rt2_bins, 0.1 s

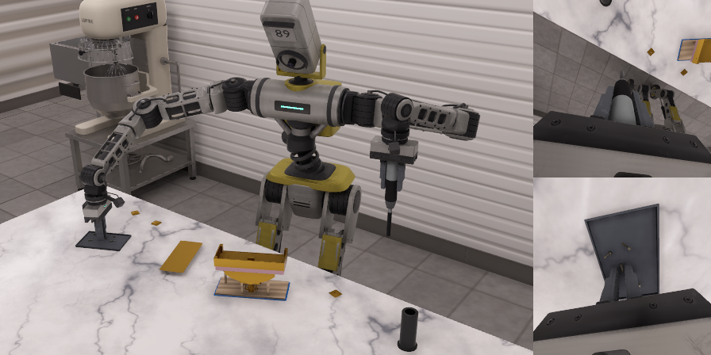R 438 -524 15, 0 0 -100, 97 25 0, 12. L 370 381 322, 0 0 -100, 0 -100 0, 30. Base. Camera 1889 722 1031, -83 -38 -41, -41 91 -2

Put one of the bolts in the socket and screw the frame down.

0 128 128 128 128 128 128 235 128 128 128 128 128 128 254 128 128 128
